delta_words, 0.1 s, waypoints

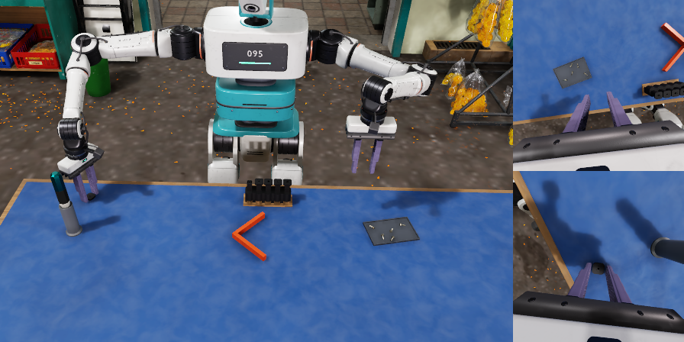R -542 1067 1168, 0 100 0, -51 0 -86, 36. L 320 880 1084, 0 100 -1, -100 0 4, 41. Base. Camera 1082, 1 64 77, 100 -1 0

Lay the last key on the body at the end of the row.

R down 6 tipleft 1 L right 0 tipaway 0 B500500500
